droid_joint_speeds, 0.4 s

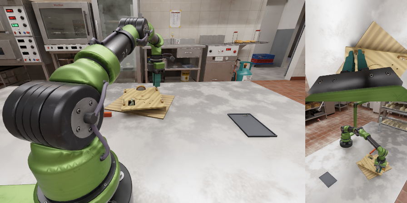R joints 17 65 4 37 -32 93 -157, 579 -165 67, 0 0 -100, -91 -41 0, 14. Camera -174 -122 314, 90 -2 -43, -3 -100 -1

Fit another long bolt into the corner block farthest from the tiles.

[0.01, 0.02, 0.04, 0.00, -0.03, -0.02, -0.25, 0.82]
